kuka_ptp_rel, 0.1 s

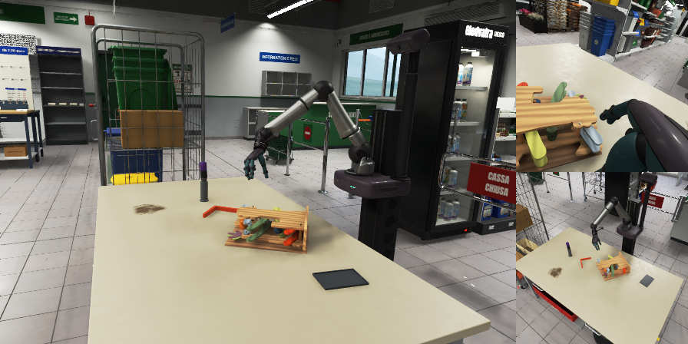R joints 32 35 10 94 56 50 -77, 576 -53 201, -7 42 -91, 92 37 10, 87, tips 16 -2 125, 23 99 126, 7 101 126, -10 40 66, -21 39 59. Torso joints 643. Base. Camera 1202 1401 573, -38 -90 -22, -92 39 3

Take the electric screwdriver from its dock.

PTP_REL {A1 2.08, A2 1.02, A3 -0.43, A4 -1.12, A5 1.59, A6 0.88, A7 0.99}
GRIP(73.5)
